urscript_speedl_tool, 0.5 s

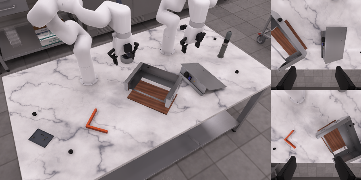R -58 714 846, 0 100 -1, 87 1 49, 89. L 314 734 970, 0 100 1, 87 0 49, 89. Camera 1049, 0 75 66, 100 0 0

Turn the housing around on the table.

speedl(in_tool([-0.022, 0.019, -0.010, 0.00, 0.00, 0.13]), a=5) # right
rq_move(0) # right
speedl(in_tool([0.002, 0.003, -0.006, 0.00, 0.01, -0.13]), a=5) # left
rq_move(0) # left
